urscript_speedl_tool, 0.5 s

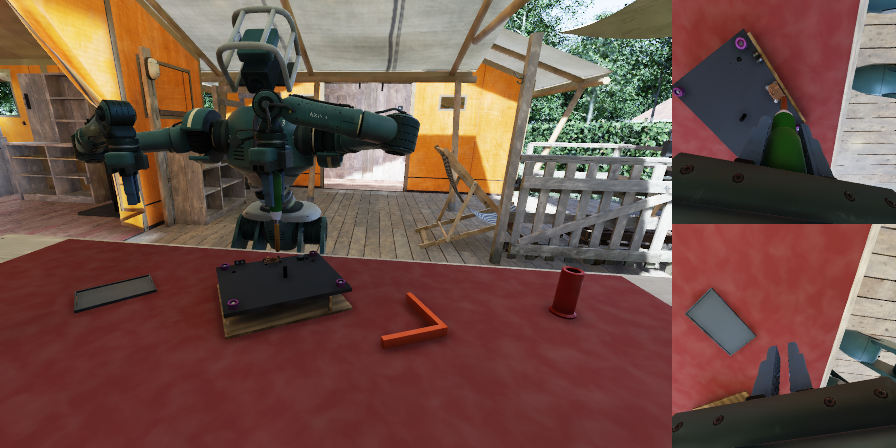R -519 186 783, 1 100 0, -23 1 97, 12. L -142 166 718, 2 100 0, 36 -1 93, 34. Base. Camera 370, 1 30 95, 100 -2 0

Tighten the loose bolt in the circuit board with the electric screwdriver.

speedl(in_tool([0.000, 0.000, 0.000, 0.00, 0.00, 0.00]), a=5) # right
rq_move(228) # right
speedl(in_tool([0.000, 0.001, 0.018, 0.00, 0.00, 0.00]), a=5) # left
rq_move(255) # left
set_base([0.000, 0.000, 0.000])
